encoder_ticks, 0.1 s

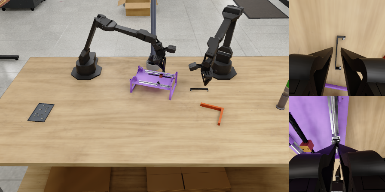R joints 74 27 75 -1 58 2, 210 62 120, 10 33 -94, -96 29 0, 3. L joints 36 -8 135 0 52 -56, 270 316 49, 1 -1 -100, 100 -3 1, 16. Camera 1519 -42 956, -78 -1 -63, -1 100 -1
2895,2350,2897,2042,2713,2068,3,2457,1959,3581,2053,2642,1413,16

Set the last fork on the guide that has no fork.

2894,2353,2901,2042,2709,2067,0,2457,1959,3581,2053,2642,1413,16
